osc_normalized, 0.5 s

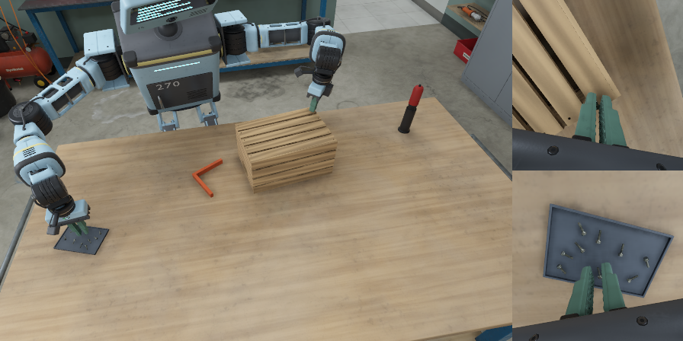R 588 -433 31, -1 0 -100, 0 -100 0, 12. L 416 451 180, -11 -11 -99, -71 71 0, 6. Base. Camera 1342 -26 931, -66 17 -73, 30 95 -4

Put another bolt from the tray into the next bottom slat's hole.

[0.000, 0.002, -0.084, 0.000, 0.000, 0.000, 0.78, 0.003, 0.005, -0.018, 0.000, 0.000, 0.000, 1.00, 0.000, 0.000, 0.000]
